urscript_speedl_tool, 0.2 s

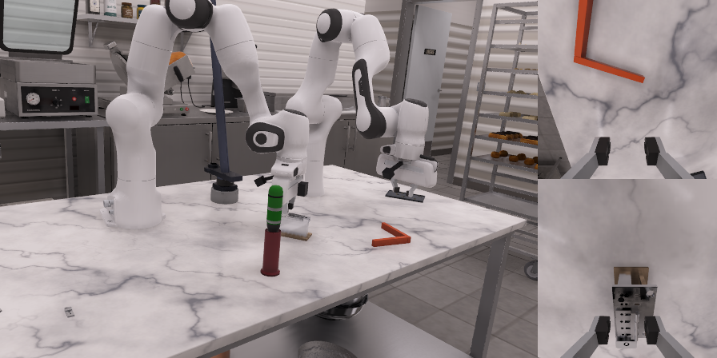R 83 412 1299, 0 100 0, 36 0 93, 36. L 452 367 1407, 0 100 0, -64 0 77, 36. Camera 1257, 2 25 97, 100 -6 0

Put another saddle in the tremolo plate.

speedl(in_tool([0.008, -0.019, -0.188, -0.01, 0.02, 0.04]), a=5) # right
rq_move(141) # right
speedl(in_tool([0.000, 0.000, 0.000, 0.00, 0.00, 0.00]), a=5) # left
rq_move(141) # left
